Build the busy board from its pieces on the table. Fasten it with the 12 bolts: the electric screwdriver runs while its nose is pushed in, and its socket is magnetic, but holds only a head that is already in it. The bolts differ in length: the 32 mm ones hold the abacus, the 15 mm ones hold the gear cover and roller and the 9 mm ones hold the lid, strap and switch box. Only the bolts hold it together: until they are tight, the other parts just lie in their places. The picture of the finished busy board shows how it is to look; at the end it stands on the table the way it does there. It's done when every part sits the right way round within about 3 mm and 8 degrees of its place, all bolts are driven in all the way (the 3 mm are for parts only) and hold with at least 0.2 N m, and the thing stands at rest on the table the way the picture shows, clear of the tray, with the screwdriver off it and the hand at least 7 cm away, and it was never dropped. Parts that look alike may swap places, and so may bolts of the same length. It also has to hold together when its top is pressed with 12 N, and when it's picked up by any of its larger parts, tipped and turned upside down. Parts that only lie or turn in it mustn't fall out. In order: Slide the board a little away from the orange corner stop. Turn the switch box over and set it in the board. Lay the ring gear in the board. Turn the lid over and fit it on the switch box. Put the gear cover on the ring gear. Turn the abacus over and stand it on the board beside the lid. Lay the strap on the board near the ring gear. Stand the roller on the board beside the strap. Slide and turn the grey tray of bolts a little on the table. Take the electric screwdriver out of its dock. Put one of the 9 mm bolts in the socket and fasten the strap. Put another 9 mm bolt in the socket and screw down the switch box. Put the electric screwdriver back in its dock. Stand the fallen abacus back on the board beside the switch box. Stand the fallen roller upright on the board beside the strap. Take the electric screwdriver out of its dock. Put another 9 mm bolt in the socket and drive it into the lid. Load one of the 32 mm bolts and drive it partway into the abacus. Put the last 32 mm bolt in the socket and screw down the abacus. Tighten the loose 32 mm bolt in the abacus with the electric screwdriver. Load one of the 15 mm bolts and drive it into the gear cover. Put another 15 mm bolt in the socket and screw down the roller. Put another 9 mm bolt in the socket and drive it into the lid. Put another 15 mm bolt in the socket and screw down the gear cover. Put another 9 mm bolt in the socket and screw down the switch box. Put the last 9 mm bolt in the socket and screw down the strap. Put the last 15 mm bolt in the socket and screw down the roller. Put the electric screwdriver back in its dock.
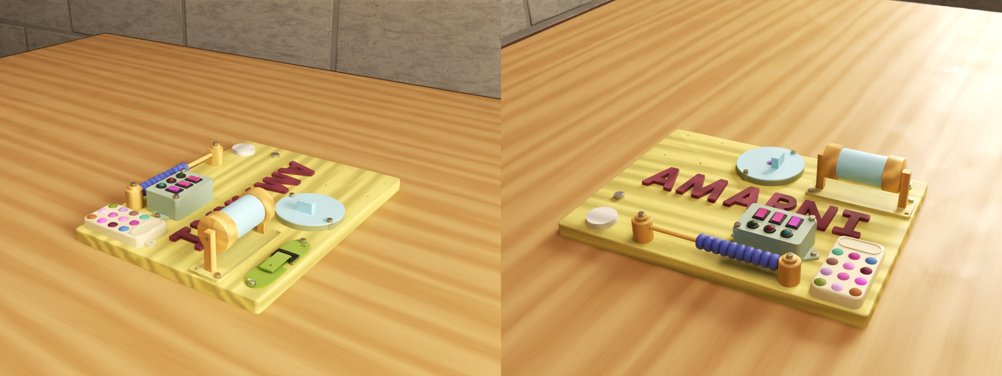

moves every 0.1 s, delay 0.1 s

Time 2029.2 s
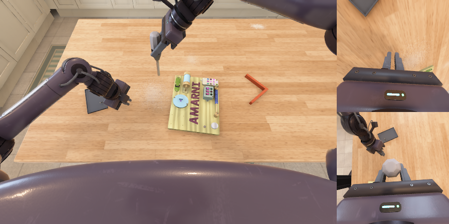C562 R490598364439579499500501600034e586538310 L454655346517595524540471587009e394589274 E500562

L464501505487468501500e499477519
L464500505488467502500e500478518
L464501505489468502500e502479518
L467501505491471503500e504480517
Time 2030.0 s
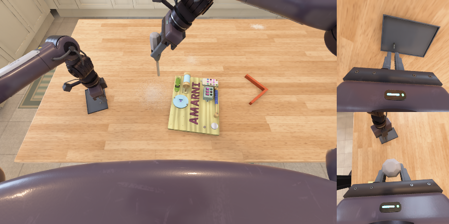C562 R490599364439579499500501600034e586539310 L426657350502600501457500590009e393571286 E500562

hold
hold
L501498499
hold
hold
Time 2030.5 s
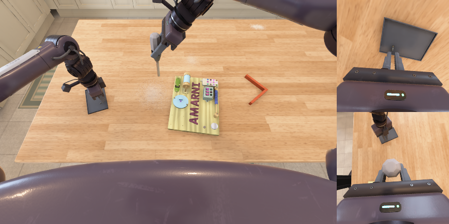C562 R491599364439579499500501600034e586539310 L424657350501600500453500588009e393571287 E500562

L501499499
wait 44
L500500499e502496505
L500502498500501500500
L499503497500502501500e502497504
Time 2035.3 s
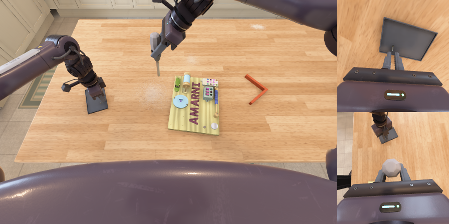C562 R491599364439579499500501600034e586538310 L424657351501600500453500588009e393570287 E500562

L498505496500502501500
L498506497500502500500
L498507496500502500500
L500505497
